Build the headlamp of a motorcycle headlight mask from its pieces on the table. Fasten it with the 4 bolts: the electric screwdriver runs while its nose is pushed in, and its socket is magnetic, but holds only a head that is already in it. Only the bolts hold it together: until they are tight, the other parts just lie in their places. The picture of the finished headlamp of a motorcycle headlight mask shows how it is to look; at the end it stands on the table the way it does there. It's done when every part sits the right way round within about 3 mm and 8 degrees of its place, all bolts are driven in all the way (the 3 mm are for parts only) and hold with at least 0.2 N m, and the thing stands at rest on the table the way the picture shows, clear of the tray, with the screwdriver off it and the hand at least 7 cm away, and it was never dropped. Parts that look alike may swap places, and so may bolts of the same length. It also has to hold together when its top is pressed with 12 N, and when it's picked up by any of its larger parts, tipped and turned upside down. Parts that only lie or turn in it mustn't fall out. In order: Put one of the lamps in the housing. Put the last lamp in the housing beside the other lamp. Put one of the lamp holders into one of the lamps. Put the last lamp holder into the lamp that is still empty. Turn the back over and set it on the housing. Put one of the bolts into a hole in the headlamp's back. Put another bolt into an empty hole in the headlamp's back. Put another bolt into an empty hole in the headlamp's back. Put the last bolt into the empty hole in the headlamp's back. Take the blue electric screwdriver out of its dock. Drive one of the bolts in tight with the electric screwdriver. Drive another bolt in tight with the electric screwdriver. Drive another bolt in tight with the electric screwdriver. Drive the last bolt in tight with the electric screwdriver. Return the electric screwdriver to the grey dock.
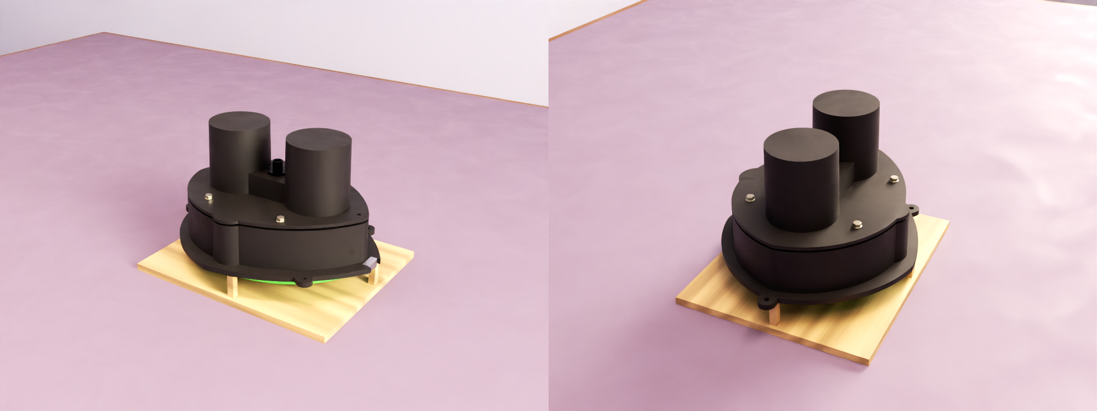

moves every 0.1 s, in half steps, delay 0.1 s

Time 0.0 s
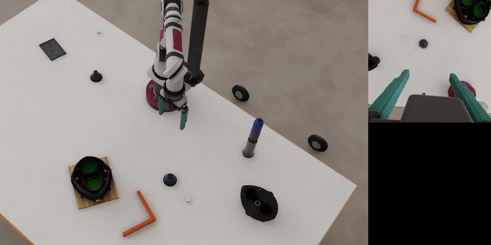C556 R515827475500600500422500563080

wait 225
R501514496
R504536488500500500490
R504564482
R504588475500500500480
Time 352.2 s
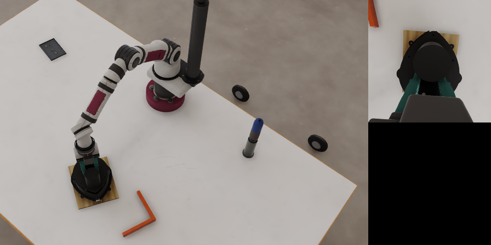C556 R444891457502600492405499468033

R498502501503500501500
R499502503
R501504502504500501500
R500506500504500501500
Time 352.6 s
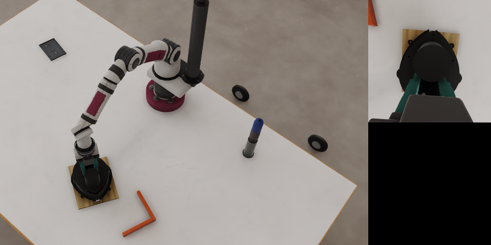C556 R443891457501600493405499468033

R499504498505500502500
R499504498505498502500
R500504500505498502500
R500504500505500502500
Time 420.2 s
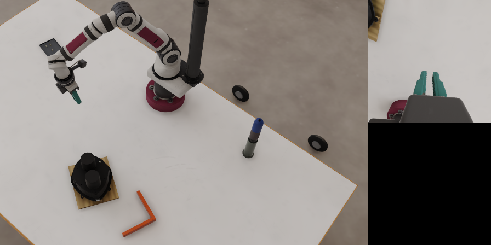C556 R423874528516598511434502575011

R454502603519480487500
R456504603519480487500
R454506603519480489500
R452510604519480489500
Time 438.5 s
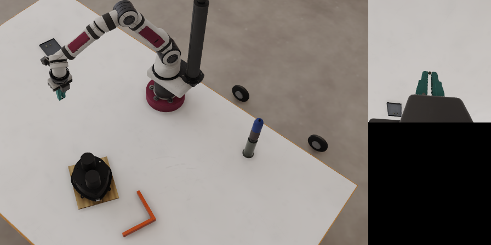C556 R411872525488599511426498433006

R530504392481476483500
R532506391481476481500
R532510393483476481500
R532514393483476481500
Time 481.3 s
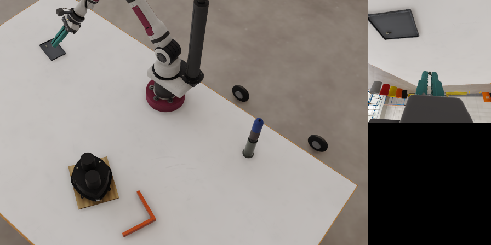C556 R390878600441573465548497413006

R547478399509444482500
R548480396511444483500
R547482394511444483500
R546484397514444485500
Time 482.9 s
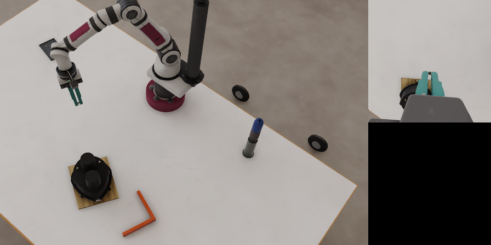C556 R428868516516598487590490543006

R550508395513446508500
R547512394514444510500
R547518394513442512500
R546520397511442513500
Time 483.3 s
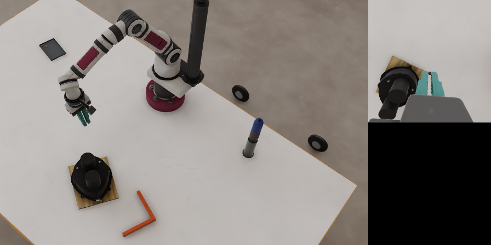C556 R438869495512599506568488573006

R545522399510440516500
R546524401509440518500
R546530401507438519500
R546538403505434520500
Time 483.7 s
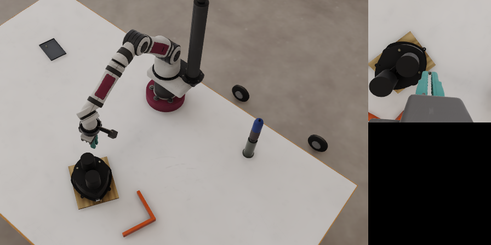C556 R447874474495598517534486593006

R541546413501434521500
R532552429499438522500
R523552452498448518500
R512548473498466511500
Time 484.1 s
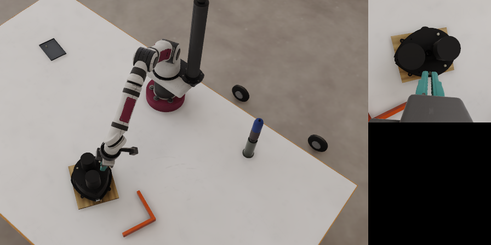C556 R455882456474596513492484598006

R505536490499482504500
R501520497
hold
hold
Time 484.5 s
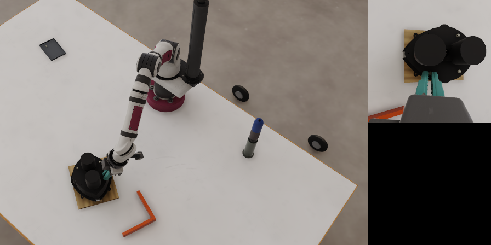C556 R457890452467594508477484596006

hold
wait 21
R500500500498500501500
R501504502496500499500
R503506503493500498500
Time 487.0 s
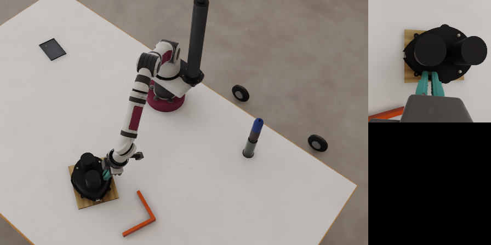C556 R457890452467594507477485596006

R503508503493500498500
R501508504493500498500
R501506502
R500504500
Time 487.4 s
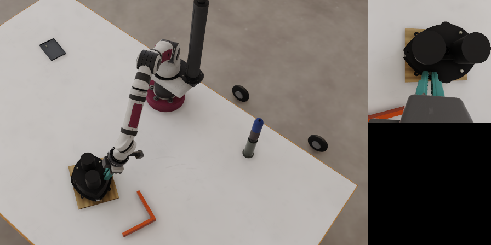C556 R457892453468595502476490597006

R500506500
R500508500
R502508499
R503506501
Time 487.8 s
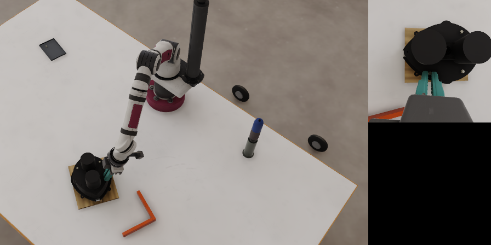C556 R457893453468595502476490597006

hold
R500500500
hold
hold
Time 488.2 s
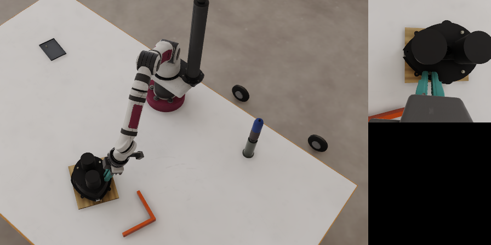C556 R457893453468595502476490597006

hold
hold
hold
hold
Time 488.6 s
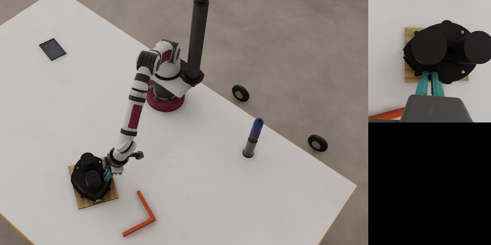C556 R457893453468595502476490597006

hold
hold
hold
hold
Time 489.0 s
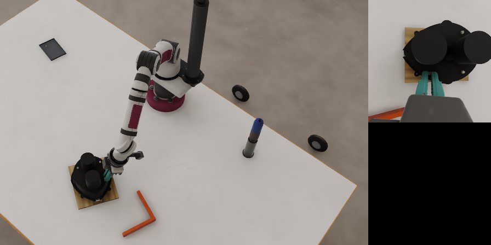C556 R457893453468595502476490597006

hold
hold
hold
hold
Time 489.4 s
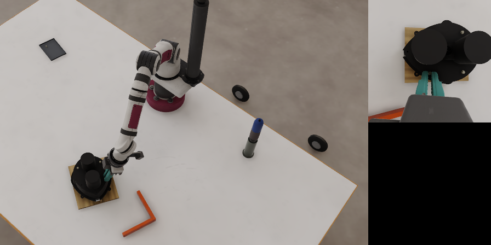C556 R457893453468595502476490597006

hold
hold
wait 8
R501500502500500500514
R501500502500500500505
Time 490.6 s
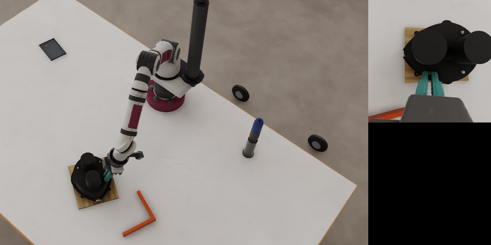C556 R457893453468595502476490597006

hold
hold
hold
hold
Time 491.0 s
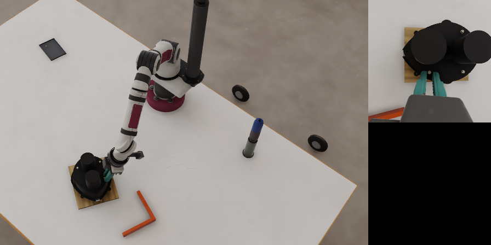C556 R457893453468595502476490597011

hold
hold
hold
hold
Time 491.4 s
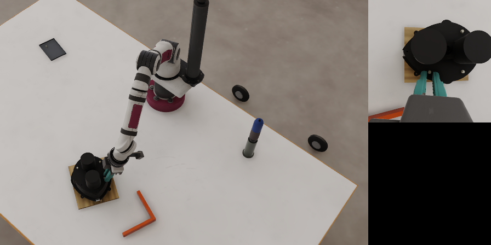C556 R457893453468595502476490597011

hold
hold
hold
hold
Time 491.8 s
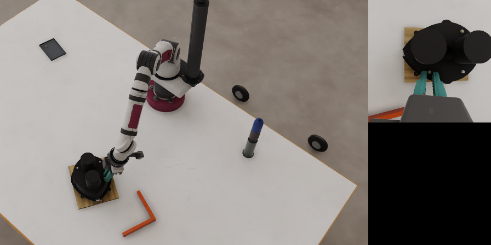C556 R457893453468595502476490597011

hold
hold
hold
hold
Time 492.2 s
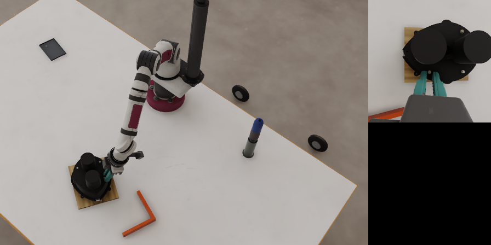C556 R457893453468595502476490597011

hold
hold
hold
hold
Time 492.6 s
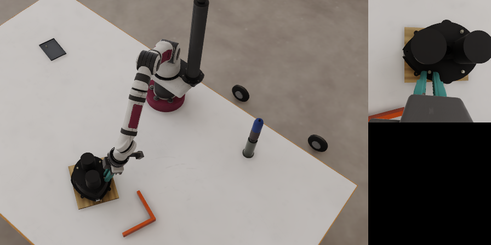C556 R457893453468595502476490597011

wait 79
R500498500
R501484502500502500500
R498464505500504500500
R486448526500510500500
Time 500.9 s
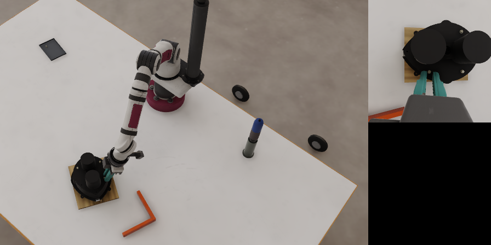C556 R457892453468595502477490597011

R471440550498518501500
R463442575498522501500
R457450589500522500500
R454462597500522500500
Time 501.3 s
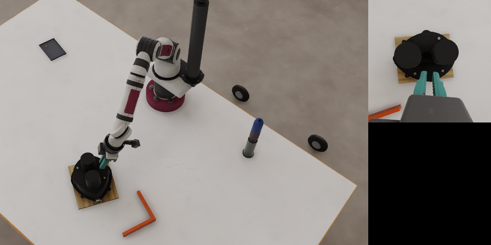C556 R452880463469595504487492599011

R451470602501522502500
R451476602501520502500
R451480600503520501500
R448484599503520501500
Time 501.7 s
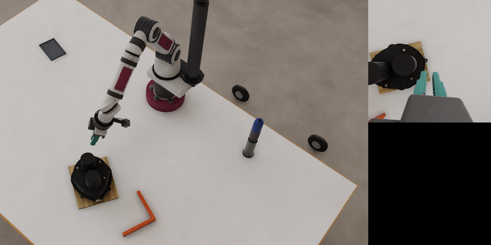C556 R442874483469595507502494600011

R448488599503520501500
R449490601501518502500
R449492603501518502500
R447494603503518501500
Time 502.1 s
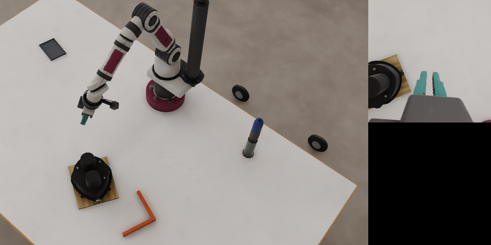C556 R432871503470595510515494599011

R447496602503520501500
R447498603501520502500
R450498605501518504500
R453500606503518503500
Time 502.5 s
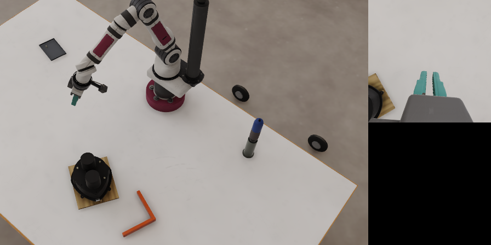C556 R421870524472595513528495596011

R452504604503518501500
R451506602501518502500
R449506601501518504500
R449508603503518503500
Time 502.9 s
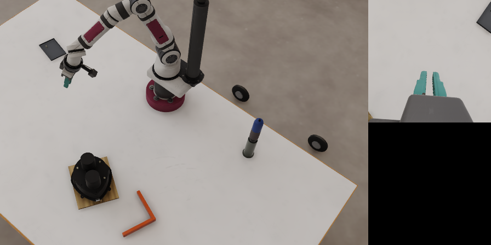C556 R411870546473595516539496592011

R452508604503518503500
R452510604501518502500
R451510602501518502500
R451516602503518503500
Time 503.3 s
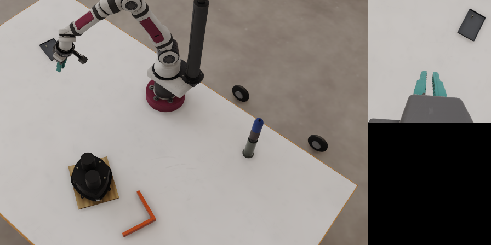C556 R401872567474595519550497586011

R451520602503520503500
R451524602501520504500
R451526600501518504500
R452528598503518503500
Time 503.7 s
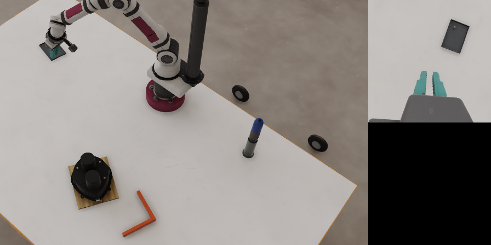C556 R391876588477595522562497579011

R451530596503518503500
R451536596501520504500
R451542596501520504500
R454552591501520504500
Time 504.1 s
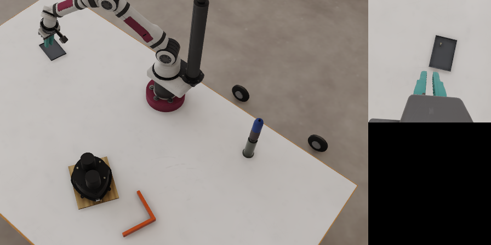C556 R381882607479595525571498570011

R458562585501520504500
R467574569501518504500
R476582553503516503500
R484572533503512503500
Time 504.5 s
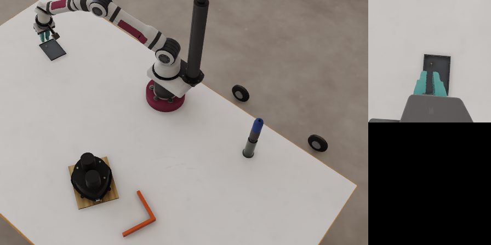C556 R373895624482595527581499559011

R491556518501508504500
R496532508
R497514503
hold
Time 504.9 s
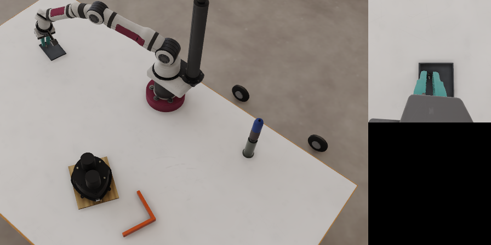C556 R371906629483594529584499554011

hold
hold
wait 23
R499504504500496500500
R500508506502492499500
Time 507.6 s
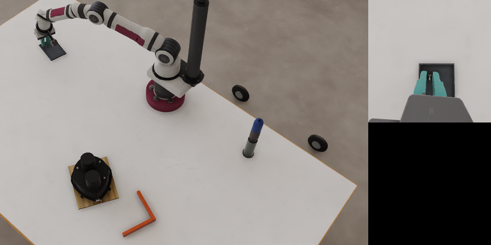C556 R371907629482594529584500554011

R498508507502492499500
R500508506500492500500
R499506504
R499504503
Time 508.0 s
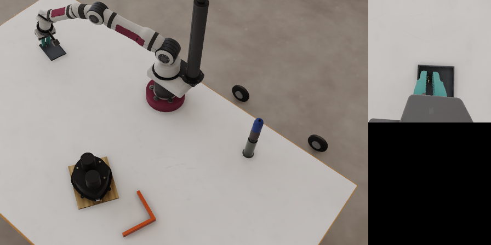C556 R371908630481594528581499558011

R498504501
R500506500
R500506500
hold
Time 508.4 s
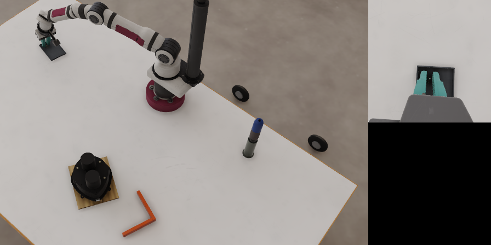C556 R371910631480594528581499559011

R500500500
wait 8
R500500500500500500489
hold
hold
hold
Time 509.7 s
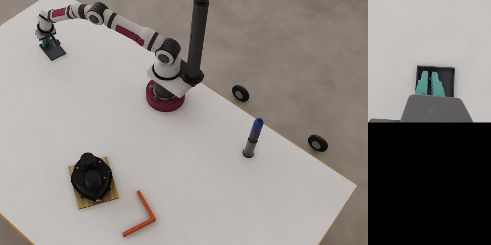C556 R371910631480594528581499559006

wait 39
R499494498500502500500
R501478496500506500500
R507466485500512500500
R518462462500524500500
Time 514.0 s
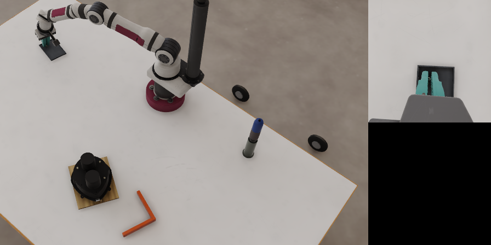C556 R371908630481594528582499558006

R529466437500534500500
R536474417499540498500
R542484409499542498500
R541496405499542498500
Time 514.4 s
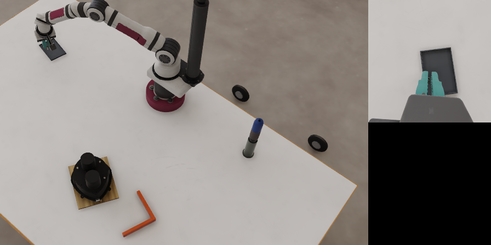C556 R376901619486594532592500539006

R540504403499540498500
R538510404499540498500
R535516407497540499500
R533526418497540499500
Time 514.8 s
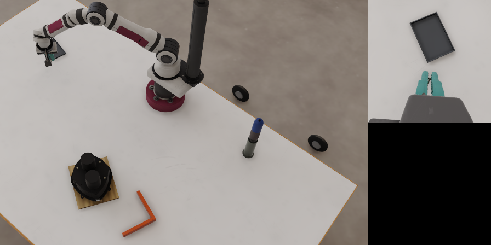C556 R384901599496594535599500511006

R528532435499534498500
R518532460499524498500
R508526480497516499500
R502514493
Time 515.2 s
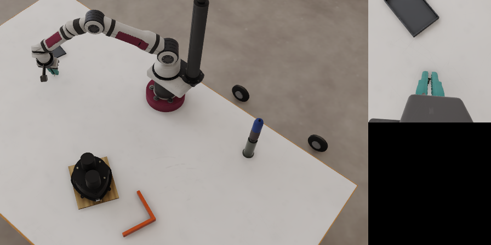C556 R390906586505594535599499488006

hold
hold
hold
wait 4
R500504500
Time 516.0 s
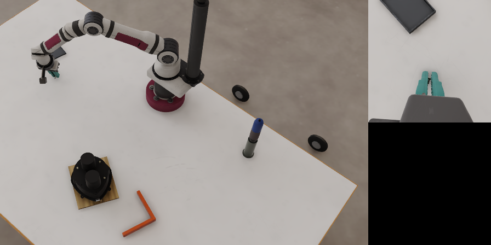C556 R390908585506594534599499485006

R500510500
R498510501
R498506501
R500504500
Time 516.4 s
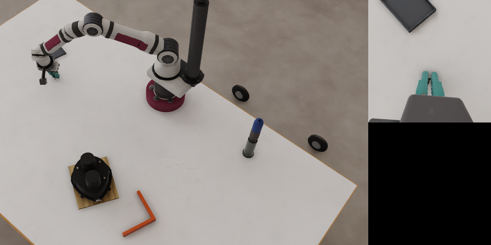C556 R390910585506594534599499485006

R500504500
R500504500
R500504500
R500500500
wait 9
R500500500500500500515
R500500500500500500507
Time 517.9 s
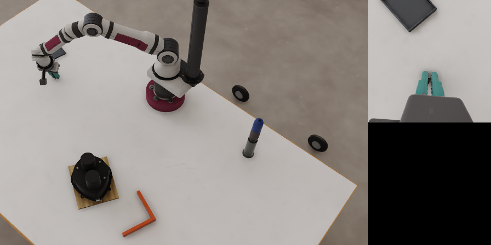C556 R390910585506594534599499485006

hold
hold
hold
hold
